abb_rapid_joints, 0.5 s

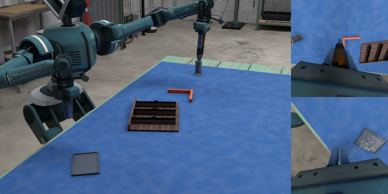R joints 74 73 -61 119 -88 104 -42, 375 -330 131, 0 1 -100, 100 -5 0, 9. L joints 118 61 -100 63 -80 112 17, 472 486 252, -6 -7 -100, 24 -97 5, 32. Torso joints 271. Base. Camera 1478 -1224 747, -58 73 -37, 78 62 -1
T_ROB_R: MoveAbsJ [74.0,73.3,-61.4,118.9,-87.5,103.6,-42.4], vmax, fine, tool0;
T_ROB_R: g_MoveTo 8.5;
T_ROB_L: MoveAbsJ [117.8,60.9,-100.3,63.2,-80.1,111.8,17.4], vmax, fine, tool0;
T_ROB_L: g_MoveTo 31.6;
Set_torso [271.2];
Set_base [0.0,0.0,0.0];

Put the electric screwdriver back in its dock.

T_ROB_R: MoveAbsJ [74.0,73.4,-61.5,118.9,-87.6,103.5,-42.5], vmax, fine, tool0;
T_ROB_R: g_MoveTo 9.3;
T_ROB_L: MoveAbsJ [119.8,61.7,-101.0,50.3,-88.7,111.5,12.1], vmax, fine, tool0;
T_ROB_L: g_MoveTo 0.1;
Set_base [0.1,0.1,0.0];
